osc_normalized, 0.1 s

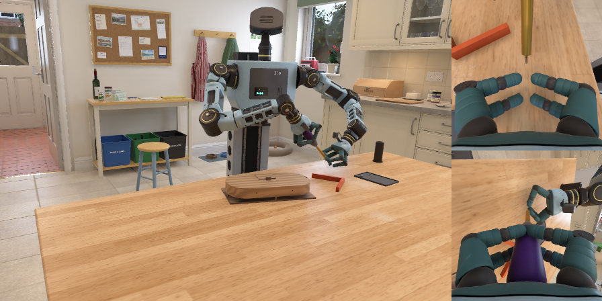R 379 91 908, -11 69 -72, 5 73 69, 0, tips 19 -8 105, 19 8 105, -19 13 108, -19 -13 108. L 361 198 787, 12 -70 -71, -98 -17 0, 10, tips 19 13 109, 19 -14 109, -19 -13 109, -19 13 109. Base. Camera 1640 -727 1228, -92 31 -25, 32 95 2

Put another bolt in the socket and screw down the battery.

[0.004, -0.014, 0.024, -0.030, 0.014, -0.014, 1.00, 0.000, 0.000, 0.000, 0.000, 0.000, 0.000, 0.000, 0.000, 0.000, 0.000, 0.000, 0.000, 0.003, 0.019, 0.014, 0.008, -0.008, -0.014, 0.82, 0.000, 0.000, 0.000, 0.000, 0.000, 0.000, 0.000, 0.000, 0.000, 0.000, 0.000, 0.000, 0.000, 0.000, 0.000]
